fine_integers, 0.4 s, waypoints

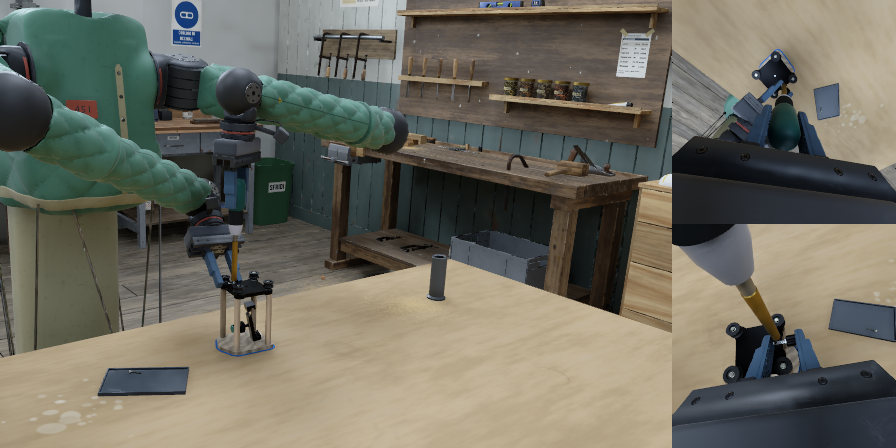R 591 84 905, 76 -10 -64, -11 -99 3, 30. L 602 93 1067, 0 -1 -100, 51 -86 1, 34. Camera 1699 -584 1344, -74 63 -24, 64 77 5
59070,8404,90470,27750,-1251,12964,3007,60162,9327,106742,30177,8340,-67,3407

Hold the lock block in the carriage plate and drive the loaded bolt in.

59093,8336,90443,27713,-1204,12843,23,60236,9121,106796,31134,3931,-150,2407
